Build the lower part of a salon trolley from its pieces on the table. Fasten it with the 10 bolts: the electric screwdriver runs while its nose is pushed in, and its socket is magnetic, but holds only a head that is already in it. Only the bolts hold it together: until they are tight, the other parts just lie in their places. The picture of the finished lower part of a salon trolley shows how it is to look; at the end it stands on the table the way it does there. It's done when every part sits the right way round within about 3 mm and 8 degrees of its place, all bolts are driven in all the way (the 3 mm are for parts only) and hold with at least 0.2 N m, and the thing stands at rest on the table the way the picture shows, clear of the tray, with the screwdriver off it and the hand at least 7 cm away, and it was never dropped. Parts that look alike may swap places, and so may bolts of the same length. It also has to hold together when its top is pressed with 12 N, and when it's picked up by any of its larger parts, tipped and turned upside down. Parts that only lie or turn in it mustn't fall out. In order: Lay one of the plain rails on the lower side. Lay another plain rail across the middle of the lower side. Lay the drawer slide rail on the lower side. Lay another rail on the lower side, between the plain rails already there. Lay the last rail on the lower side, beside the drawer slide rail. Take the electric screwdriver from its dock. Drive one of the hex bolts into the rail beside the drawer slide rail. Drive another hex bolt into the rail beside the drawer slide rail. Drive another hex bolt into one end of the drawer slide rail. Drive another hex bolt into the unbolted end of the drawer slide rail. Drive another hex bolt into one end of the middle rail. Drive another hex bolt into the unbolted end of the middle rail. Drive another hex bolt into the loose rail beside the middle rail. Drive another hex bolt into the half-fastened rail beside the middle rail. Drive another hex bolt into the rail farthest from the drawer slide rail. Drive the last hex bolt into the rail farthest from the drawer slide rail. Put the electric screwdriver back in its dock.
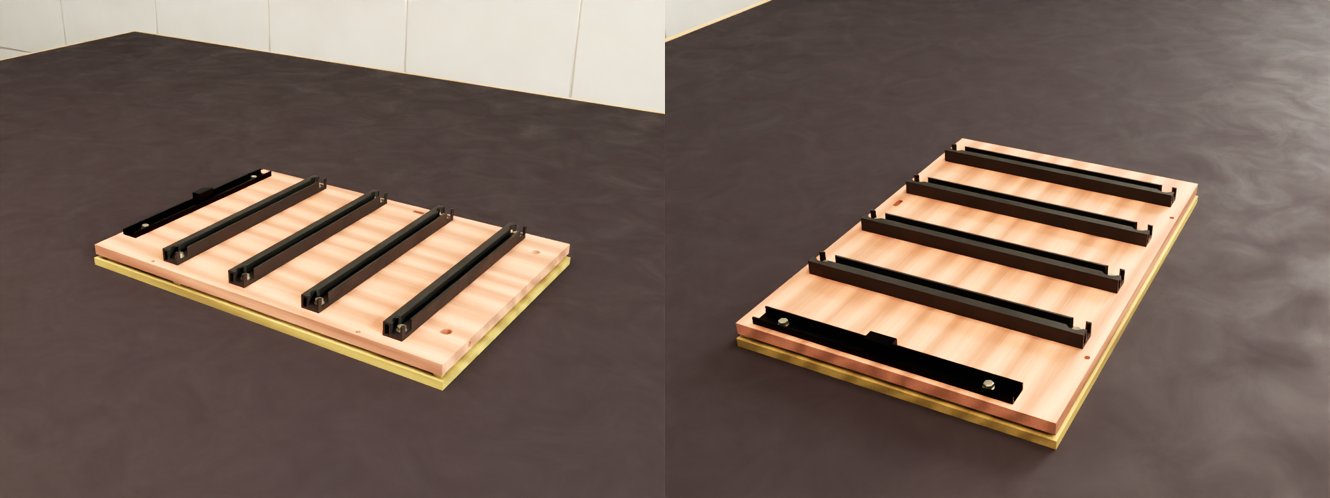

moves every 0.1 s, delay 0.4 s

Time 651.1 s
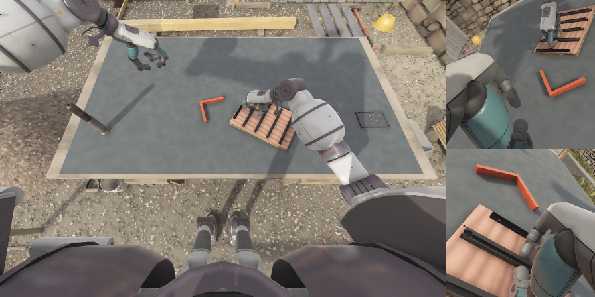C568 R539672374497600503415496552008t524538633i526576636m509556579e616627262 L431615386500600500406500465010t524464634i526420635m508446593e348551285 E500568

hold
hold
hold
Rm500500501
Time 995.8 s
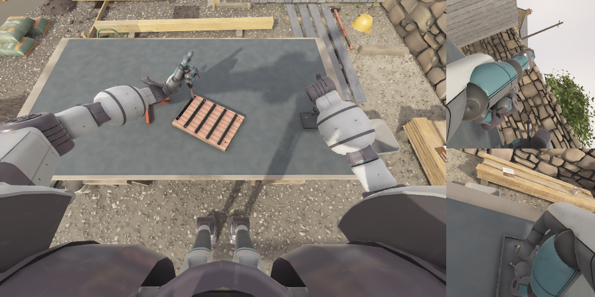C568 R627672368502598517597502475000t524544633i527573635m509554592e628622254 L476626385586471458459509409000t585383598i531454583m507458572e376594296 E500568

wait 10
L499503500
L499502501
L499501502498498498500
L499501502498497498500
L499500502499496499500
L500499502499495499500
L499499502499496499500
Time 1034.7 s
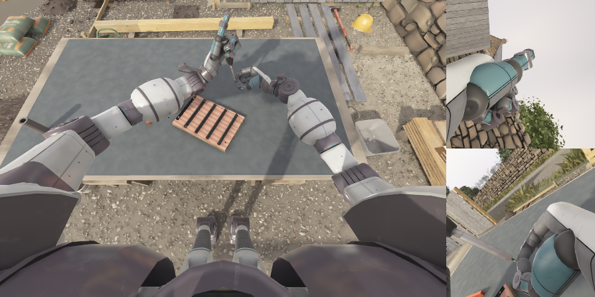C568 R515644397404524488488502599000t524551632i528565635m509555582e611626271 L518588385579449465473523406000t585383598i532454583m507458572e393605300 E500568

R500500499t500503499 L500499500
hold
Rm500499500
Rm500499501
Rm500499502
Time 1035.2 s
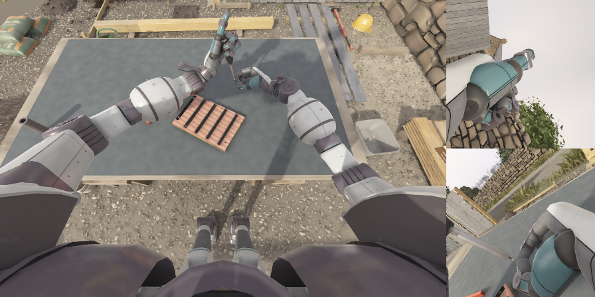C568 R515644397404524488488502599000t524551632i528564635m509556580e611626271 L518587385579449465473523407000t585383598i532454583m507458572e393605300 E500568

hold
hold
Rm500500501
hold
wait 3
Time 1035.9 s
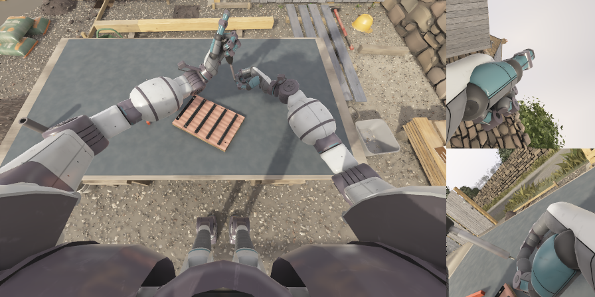C568 R515645396404524488488502599000t524551633i528564635m509555582e611626270 L518587385579449465473523407000t585383598i532454583m507458572e393605300 E500568

hold
hold
hold
hold
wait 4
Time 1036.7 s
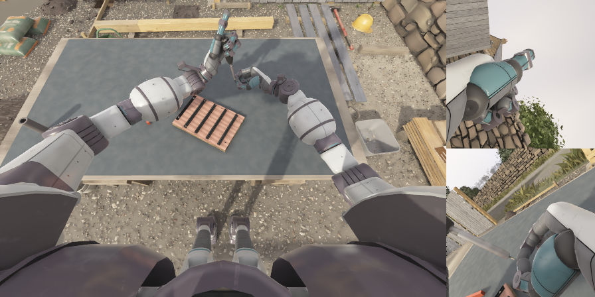C568 R515645396404524488488502599000t524551633i528564635m509555582e611626270 L518587385579449465473523407000t585383598i532454583m507458572e393605300 E500568

hold
hold
hold
hold
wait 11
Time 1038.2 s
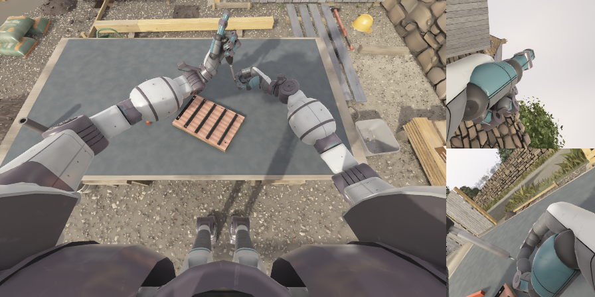C568 R515645396404524488488502599000t524551633i528564635m509555582e611626270 L518587385579449465473523407000t585383598i532454583m507458572e393605300 E500568

hold
hold
hold
hold
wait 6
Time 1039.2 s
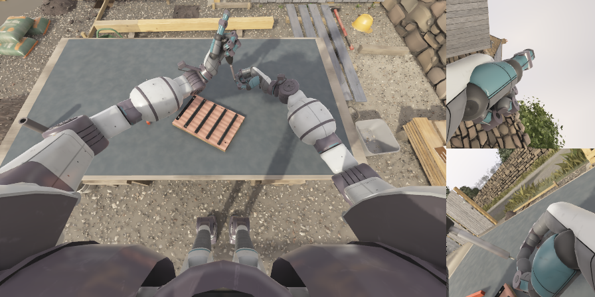C568 R515645396404524488488502599000t524551633i528564635m509555582e611626270 L518587385579449465473523407000t585383598i532454583m507458572e393605300 E500568

hold
hold
hold
hold
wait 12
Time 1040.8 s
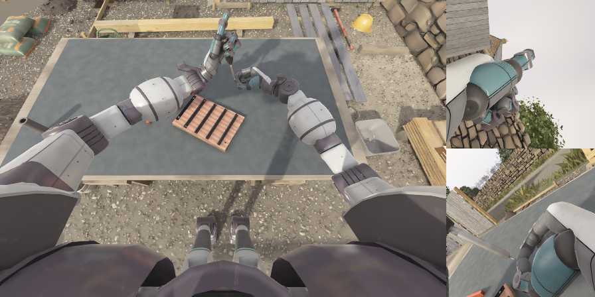C568 R515645396404524488488502599000t524551633i528564635m509555582e611626270 L518587385579449465473523407000t585383598i532454583m507458572e393605300 E500568

hold
hold
hold
hold
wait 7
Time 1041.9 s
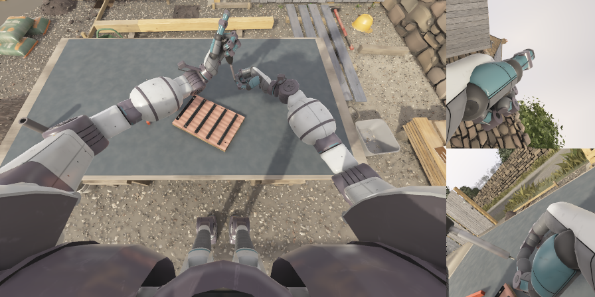C568 R515645396404524488488502599000t524551633i528564635m509555582e611626270 L518587385579449465473523407000t585383598i532454583m507458572e393605300 E500568

hold
hold
hold
hold
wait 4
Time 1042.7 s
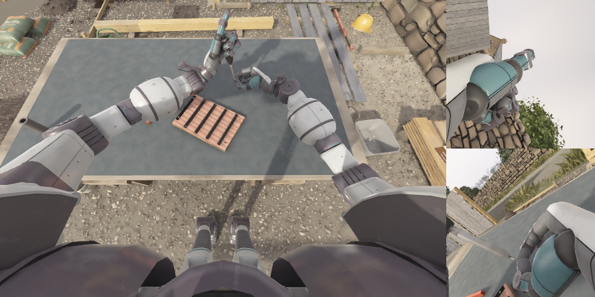C568 R515645396404524488488502599000t524551633i528564635m509555582e611626270 L518587385579449465473523407000t585383598i532454583m507458572e393605300 E500568

hold
hold
hold
hold
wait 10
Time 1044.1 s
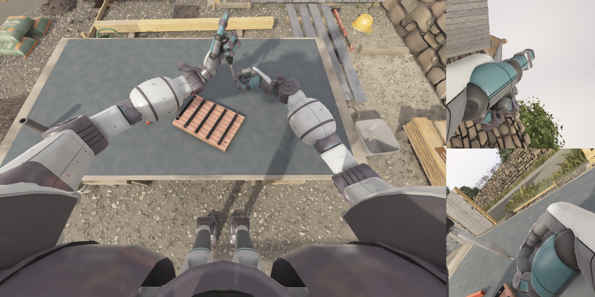C568 R515645396404524488488502599000t524551633i528564635m509555582e611626270 L518587385579449465473523407000t585383598i532454583m507458572e393605300 E500568

R501500500
R504500501 L500499499
R509498501500499500500t500502499i500498498m500500501 L500498499
R517496500501498500500t500499500i500501499m500500504 L499496500
R524494500503497499500t500494501i499506500m500500507 L498496500500499501500
R527496497505494498500t500492501i499508500m499500508e510493503 L498498498500499502500
R529497495507490497500m499500507 L497501496500499503500
R533498493508487495500m500500503 L495502496499499503500
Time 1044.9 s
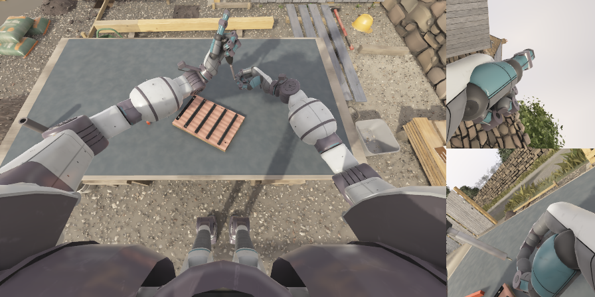C568 R518644397404524487488502599000t524552632i528565635m509555583e612626270 L518587384579449465473523407000t585383598i532454583m507458572e393604300 E500568

R533498491510485495500m500500502 L493505496499499504500
R532498490510484495500 L492508495499499505500
R530499490510484494500 L493509494499499505500
R531501490510484494500 L494510495499499505500
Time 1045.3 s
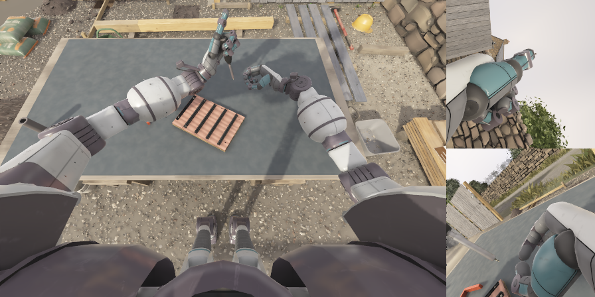C568 R528643395406528481480496598000t524545633i527572635m508555591e615623271 L517586384580451466473522406000t585383598i532454583m507458572e391604299 E500568

R532502491510483494500 L495511495499499505500
R531502490510483494500 L496512495499499504500
R531501489510484494500 L495512495499499504500
R531502488510484494500e509483515 L494511495500499504500
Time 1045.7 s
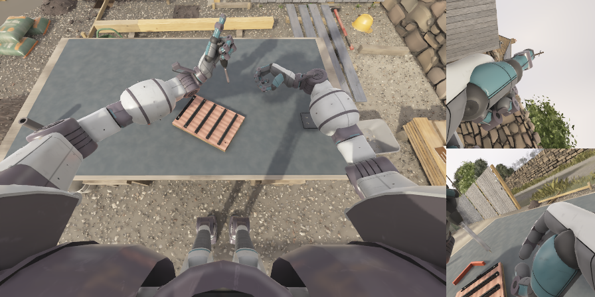C568 R542643391414539467458484590000t524544633i527573635m508555593e619619275 L514590382583455468474518405000t585383598i532454583m507458572e386603296 E500568

R531502488510483494500 L495510496500499504500
R530502489510483494500 L496512496499499504500
R530503490510484494500 L496512496499499504500
R531504490510484494500 L495511497499499504500
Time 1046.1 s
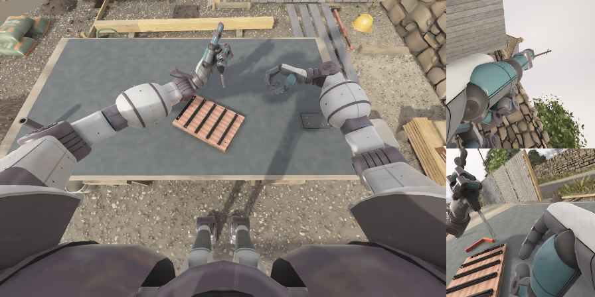C568 R558644385428553455436475573000t524544633i527573635m508555593e622611283 L512596380587459471475514404000t585383598i532454583m507458572e381602293 E500568

R531505489510484494500 L496510497
R531506488510484494500 L497511496500499503500
R530506487510483494500 L498512496499499504500
R530506487510484494500 L497511497
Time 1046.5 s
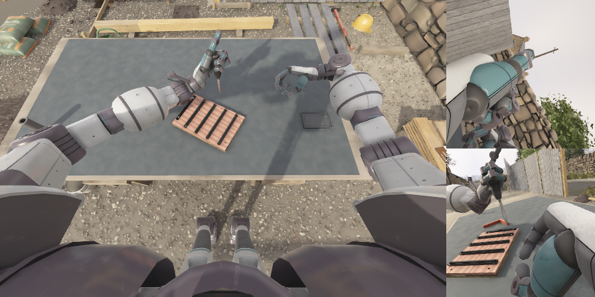C568 R572646380444566450419471552000t524544633i527573635m508555593e625605288 L510601378589463473476511404000t585383598i532454583m507458572e379602290 E500568

R529506487510484494500e511486503 L496511497500500503500
R529509487510484493500 L497511498500500503500
R530508489510484493500 L498508499
R529509489510484494500 L499507499500500501500
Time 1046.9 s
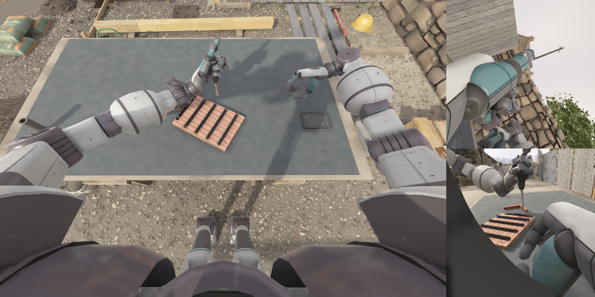C568 R585648375461577450408471527000t524544633i527573635m508555593e628600290 L509606377591466475476509403000t585383598i532454583m507458572e377602289 E500568

R529511488510484494500 L499507499
R529510487510484494500 L499507500
R529509487510484494500e518484491 L500506500
R529511487510484494500 L500506499
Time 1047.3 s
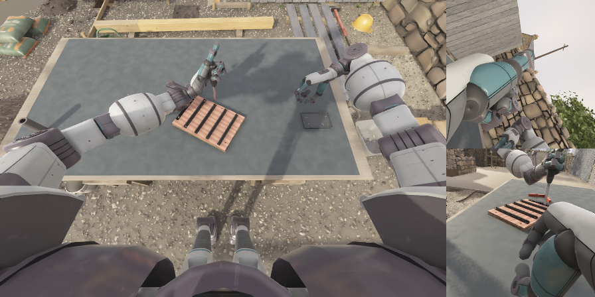C568 R597652371477586455403476505000t524544633i527573635m508555593e631597290 L508610376591468475476508403000t585383598i532454583m507458572e377602288 E500568

R530512488510485494500e518486488 L500505499500500501500
R530514487510485495500 L500506500
R529513488510486495500 L500505501
R524516490508489496500 L501505501
